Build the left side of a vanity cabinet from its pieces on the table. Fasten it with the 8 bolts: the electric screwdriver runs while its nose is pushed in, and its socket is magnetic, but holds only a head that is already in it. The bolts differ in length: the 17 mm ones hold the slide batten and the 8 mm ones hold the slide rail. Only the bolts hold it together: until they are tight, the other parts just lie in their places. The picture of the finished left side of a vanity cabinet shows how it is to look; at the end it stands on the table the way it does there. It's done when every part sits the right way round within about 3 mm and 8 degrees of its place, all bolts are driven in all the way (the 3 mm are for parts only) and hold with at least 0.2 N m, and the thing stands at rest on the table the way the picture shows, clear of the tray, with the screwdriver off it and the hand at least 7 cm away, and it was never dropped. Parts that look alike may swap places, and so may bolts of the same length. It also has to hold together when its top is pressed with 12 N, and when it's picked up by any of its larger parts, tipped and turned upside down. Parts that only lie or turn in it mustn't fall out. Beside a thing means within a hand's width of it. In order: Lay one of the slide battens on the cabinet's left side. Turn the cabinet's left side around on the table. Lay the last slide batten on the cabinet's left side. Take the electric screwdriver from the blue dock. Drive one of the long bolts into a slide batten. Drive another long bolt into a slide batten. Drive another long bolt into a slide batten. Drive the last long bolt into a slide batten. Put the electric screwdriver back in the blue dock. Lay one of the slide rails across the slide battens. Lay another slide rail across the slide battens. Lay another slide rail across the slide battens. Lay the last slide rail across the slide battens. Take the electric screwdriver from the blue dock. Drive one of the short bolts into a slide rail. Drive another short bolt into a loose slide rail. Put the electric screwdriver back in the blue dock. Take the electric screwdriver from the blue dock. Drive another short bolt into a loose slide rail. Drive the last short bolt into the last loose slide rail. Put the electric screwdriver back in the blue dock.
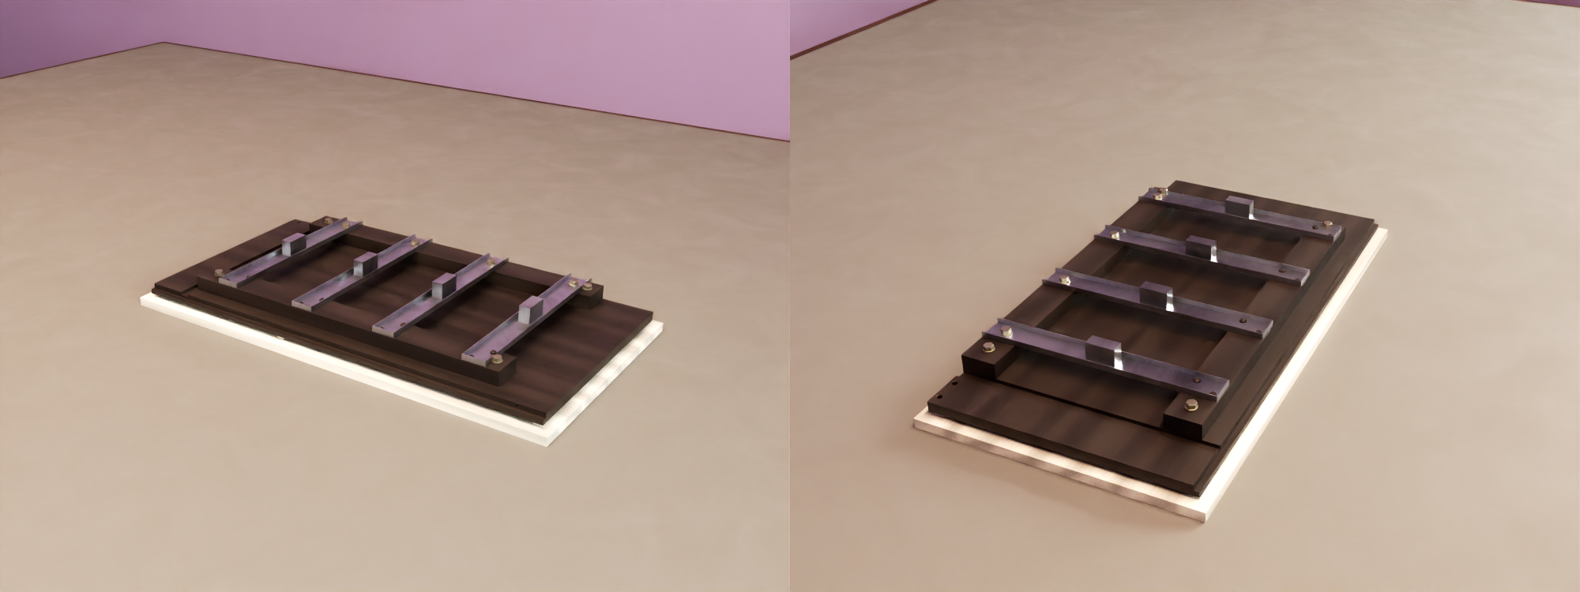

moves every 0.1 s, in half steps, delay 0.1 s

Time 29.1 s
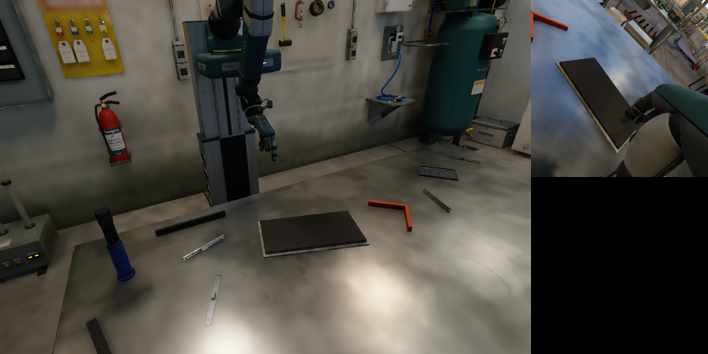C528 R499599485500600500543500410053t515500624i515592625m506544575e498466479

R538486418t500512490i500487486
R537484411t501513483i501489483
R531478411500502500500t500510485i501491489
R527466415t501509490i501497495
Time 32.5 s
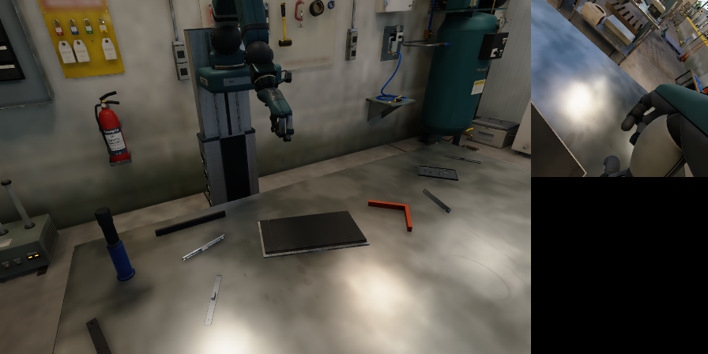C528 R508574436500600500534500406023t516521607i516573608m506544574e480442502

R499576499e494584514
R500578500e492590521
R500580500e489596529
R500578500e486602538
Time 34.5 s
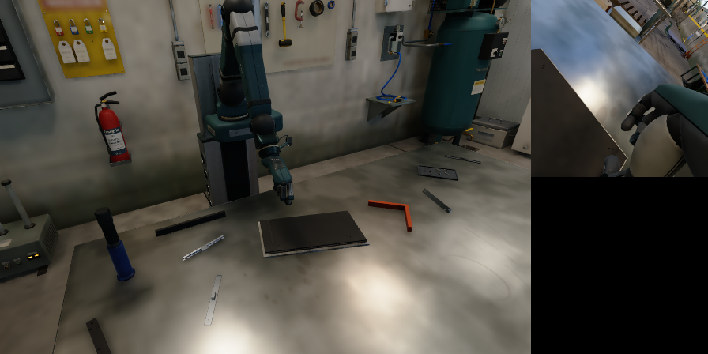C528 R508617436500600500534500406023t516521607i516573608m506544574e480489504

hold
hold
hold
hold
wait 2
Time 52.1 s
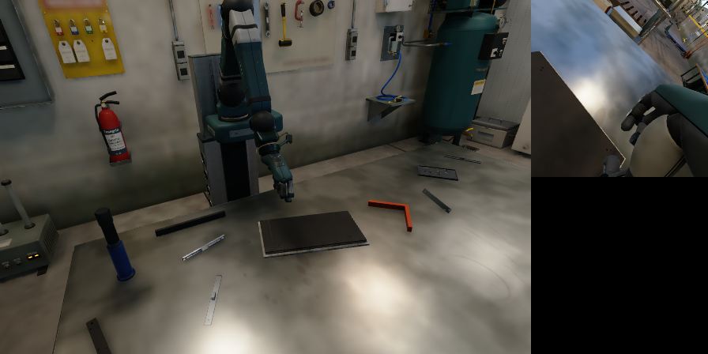C528 R507611436500600500533500406023t516521607i516573608m506544574e478486508

R448444502504512502500
R422468504507518502500
R403490508507522502500
R396500515508522503500
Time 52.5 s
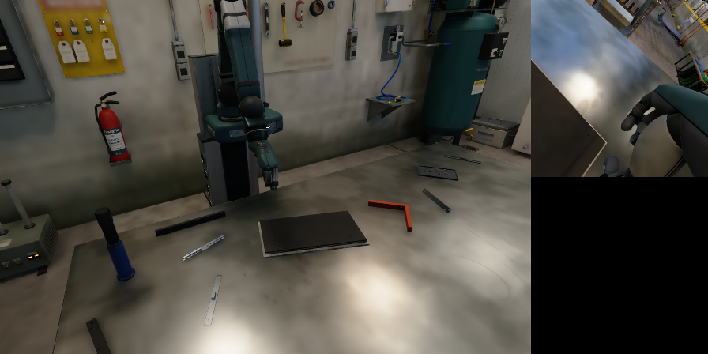C528 R494605438500600504522504403023t516521607i516573608m506544574e471481515

R393500520508524503500
R393496526510524502500
R394498527510524502500
R397502530510524502500
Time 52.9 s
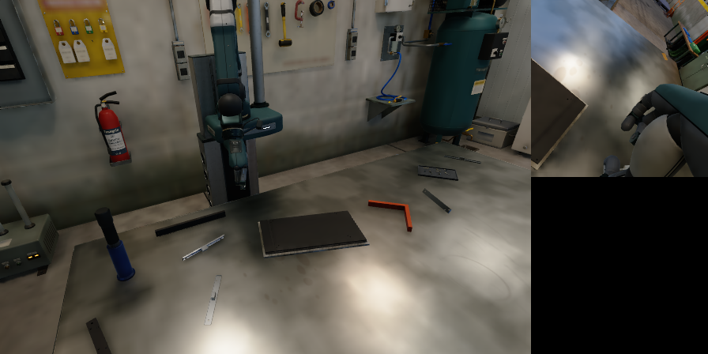C528 R471605444500599511503511401023t516521607i516573608m506544574e465479519

R400504533508526500500
R399504542508526500500
R398504549510526502500
R399504556511528500500
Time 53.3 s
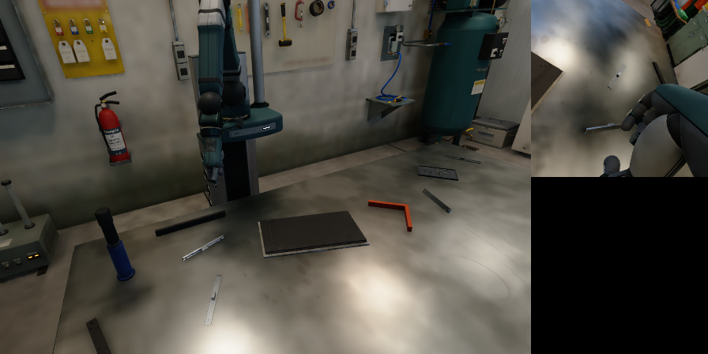C528 R451606453503598517484517403023t516521607i516573608m506544574e459477523

R402502562510528499500
R409498566510528499500
R417496572510528499500
R424498574511528498500
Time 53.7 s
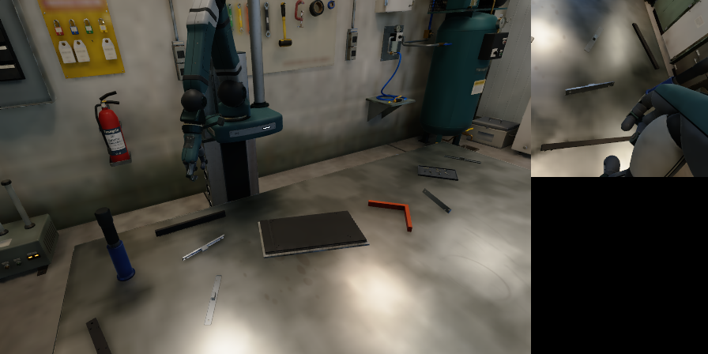C528 R435605467509597523465524409023t516521607i516573608m506544574e455475530

R432500571510526496500
R447502558507520499500
R465502541504514499500
R479502522
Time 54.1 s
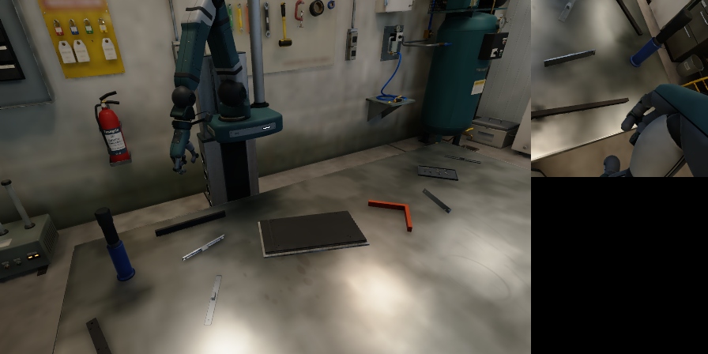C528 R427605477514596525454529416023t516521607i516573608m506544574e454474535

hold
R494500503
hold
hold
hold
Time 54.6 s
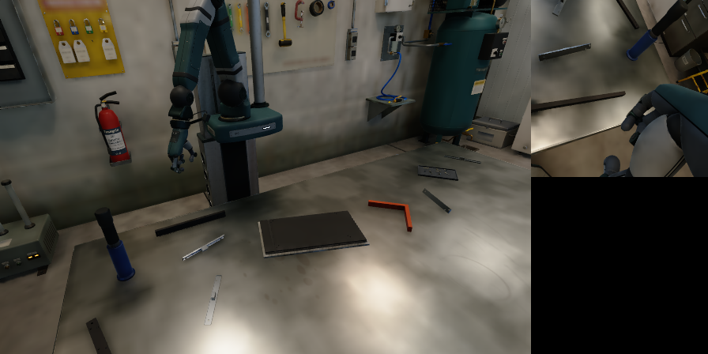C528 R426605478514596525454529416023t516521607i516573608m506544574e453474535

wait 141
Ri500499501
Rt500506497i499495508
Rt502514490i500484515
Rt503520480i500482516
Rt504517478i501479508
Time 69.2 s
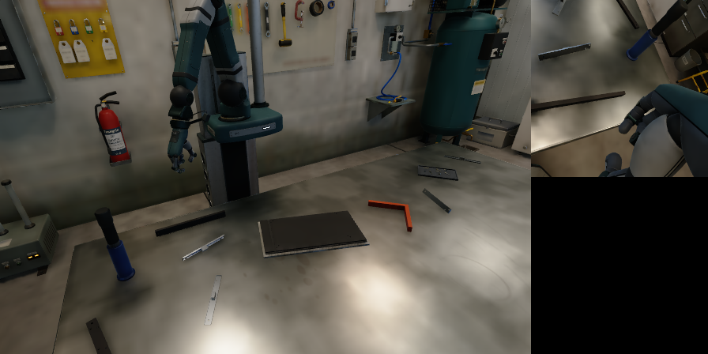C528 R426605478514596525454529416005t518534598i516563624m506544574e453474535

Rt502510485
Rt501504492
Rt501502496i501496499
hold
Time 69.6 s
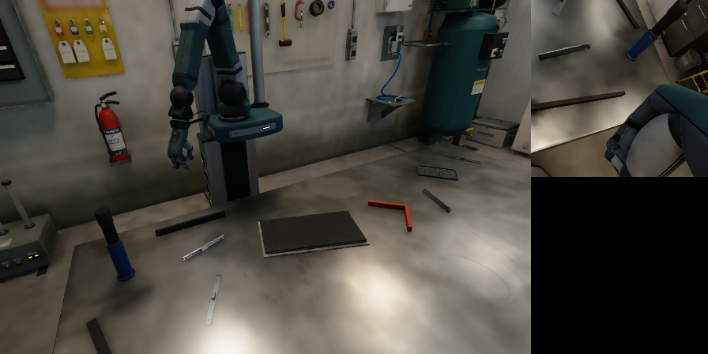C528 R426605478514596525454529416000t521544582i517549625m506544574e453474535

hold
hold
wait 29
R500502500
R495516488496494504500
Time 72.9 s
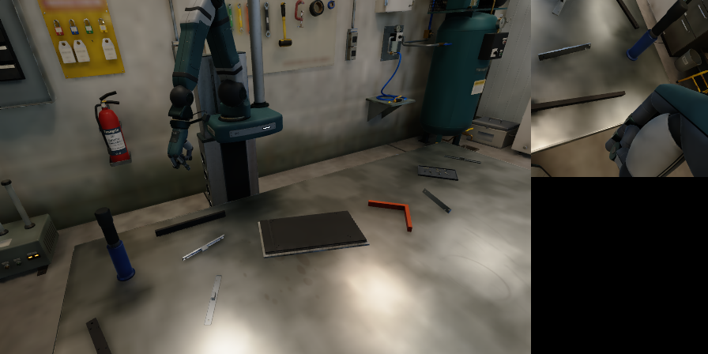C528 R426606478514596525454529416000t521544581i517548625m506544574e453474535

R490536474493486510500
R480556458488476517500
R472570449484472523500
R475574452481468526500
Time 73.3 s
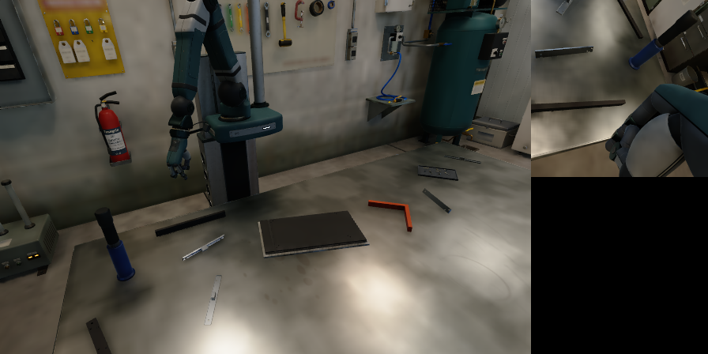C528 R422616470500598519465518408000t521544581i517548625m506544574e446479521

R482574460479468530500
R487572468479468533500
R494568476480470532500
R499554484484476526500
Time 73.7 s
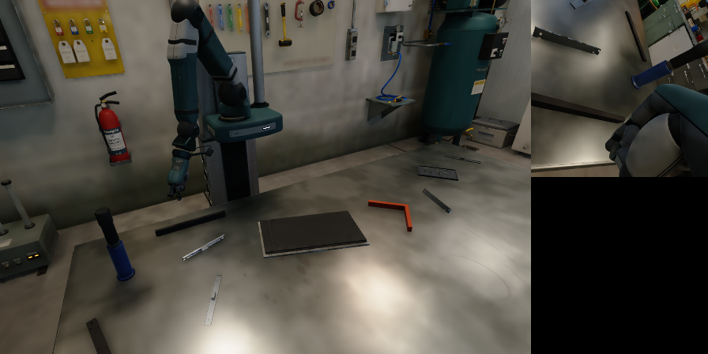C528 R418631462476597504484500401000t521544581i517548625m506544574e438492503

R499540490487482521500
R499522496492490512500
hold
hold
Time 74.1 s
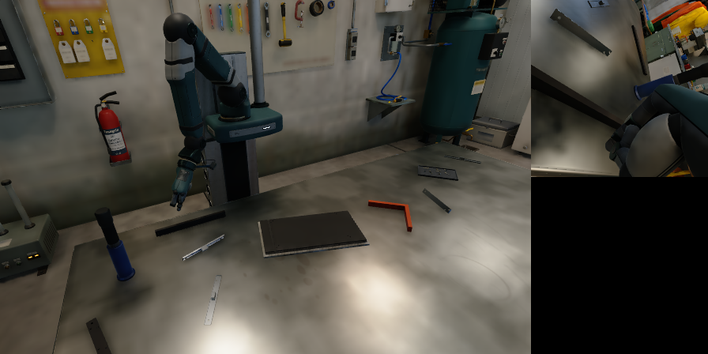C528 R417636461466594496493493400000t521544581i517548625m506544574e435499496

hold
hold
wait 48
R504500493497502497500
R512498483495506491500
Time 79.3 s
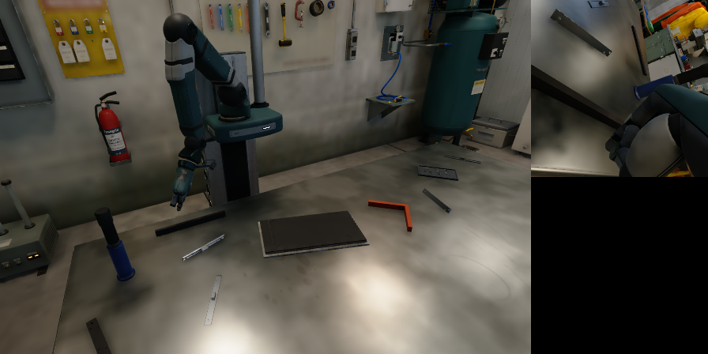C528 R417636460467594495492492401000t521544581i517548625m506544574e435499496

R522498474492512483500
R531496463489516477500
R538496459488518473500
R541494456490520471500
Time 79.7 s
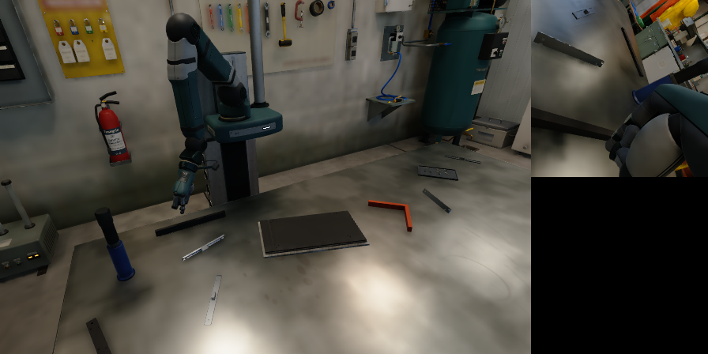C528 R425636452483598491478487403000t521544581i517548625m506544574e439499494

R538498462490518474500
R531506469492514480500
R522518480495508486500
R512526489
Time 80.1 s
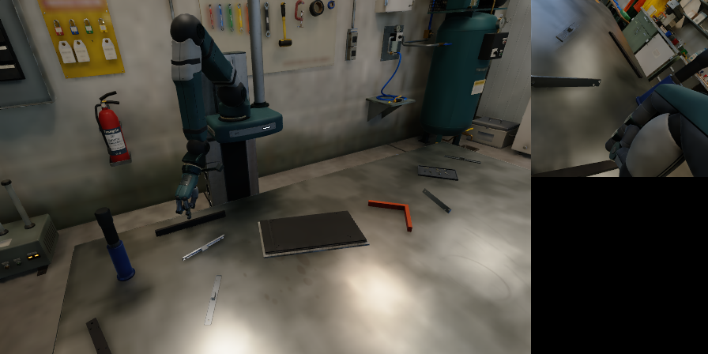C528 R431638446496599487468487406000t521544581i517548625m506544574e442501491

R506522497
R501510499
hold
hold
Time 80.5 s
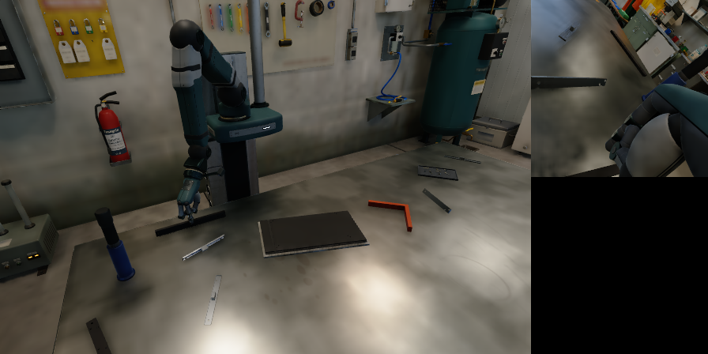C528 R431640446496599487468486406000t521544581i517548625m506544574e441504489

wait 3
R499506501
R499512501
R499514501
R500512503
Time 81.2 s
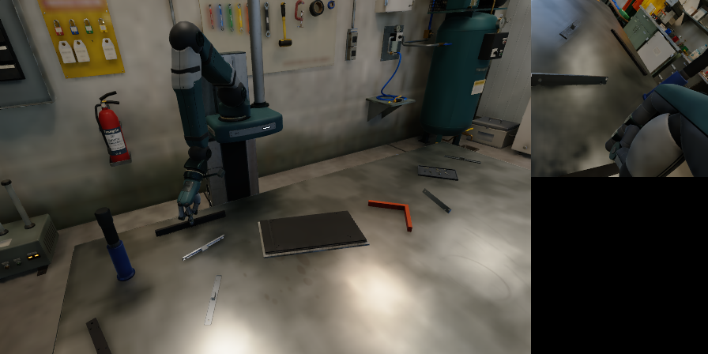C528 R431642446496599487468486406000t521544581i517548625m506544574e441506488

R498508507500502500500
R495504513
R494502517500504500500
R492502518
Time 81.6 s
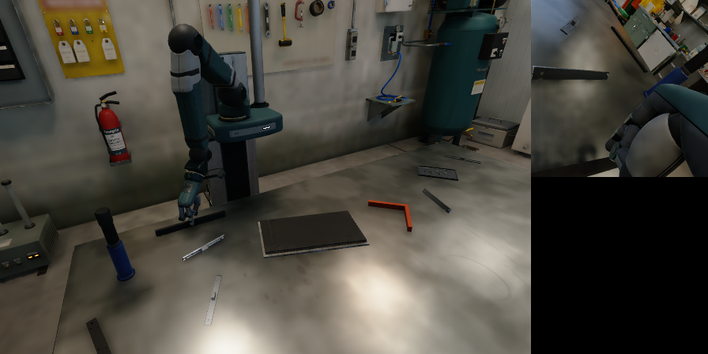C528 R430643449496599487467486407000t521544581i517548625m506544574e440507487

R492500518500504500500
R492498518500504500500
R494492514
R497482506
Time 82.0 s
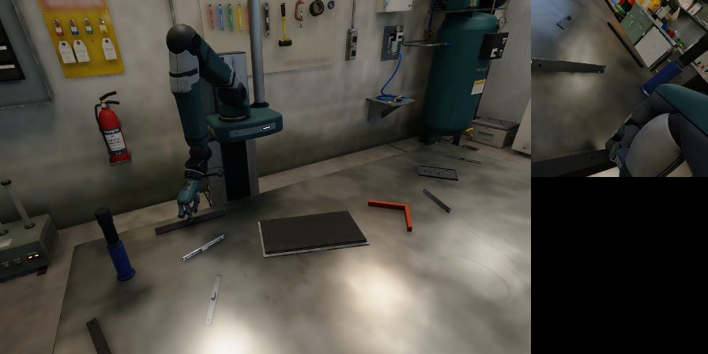C528 R429642452495599487464486408000t521544580i518548625m506544574e438506488

R497466500
R499452499
R499450501
R499456501
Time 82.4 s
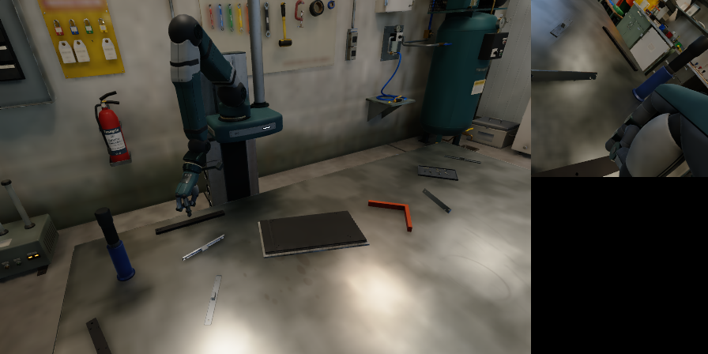C528 R428633452495599487464486408000t521544580i518548625m506544574e441498495

R500474500
hold
R500500500
hold
hold
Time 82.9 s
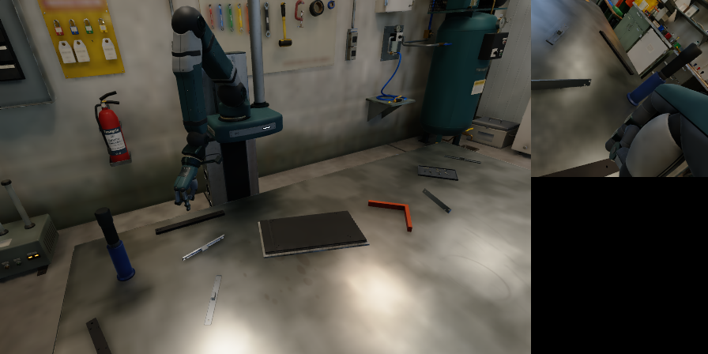C528 R428631452495599487464486408000t521544580i518548625m506544574e442495498

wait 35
R505500490500498500500
R515502472500494500500
R527506450500488500500
R541510432500484500500
